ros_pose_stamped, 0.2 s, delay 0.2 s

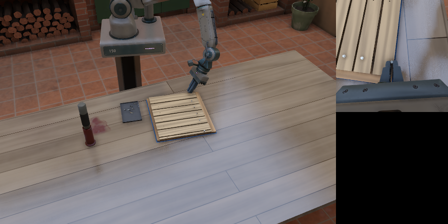R 357 329 31, 14 -48 -87, -96 -28 0, 5. Base. Camera 1711 56 1097, -74 8 -66, 12 99 0
pose: {position: {x: 0.3575, y: 0.3291, z: 0.0309}, orientation: {x: 0.774, y: -0.578, z: 0.206, w: 0.153}}
gripper: {position: 0.0052}
base: {forward: 0.0000, left: 0.0000, turn_left: 0.000}

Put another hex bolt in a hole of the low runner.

pose: {position: {x: 0.3571, y: 0.3279, z: 0.0288}, orientation: {x: 0.774, y: -0.578, z: 0.206, w: 0.153}}
gripper: {position: 0.0152}
